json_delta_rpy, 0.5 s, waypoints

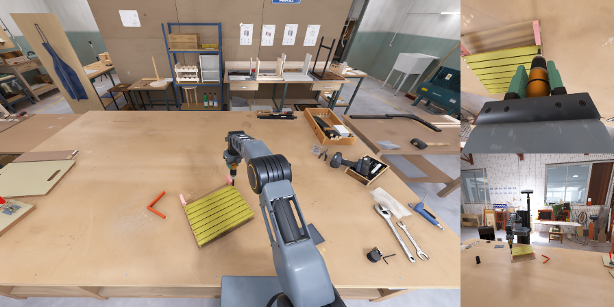R 672 161 999, 14 8 -99, 53 -85 0, 35. Base. Camera 24 167 1620, 76 1 -64, 1 -100 0

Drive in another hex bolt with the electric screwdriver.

{"arm": {"position": {"x": 0.9, "y": -0.9, "z": -3.2}, "rotation": {"roll": 0.0, "pitch": -0.3, "yaw": 0.0}, "grip": 0.26}}
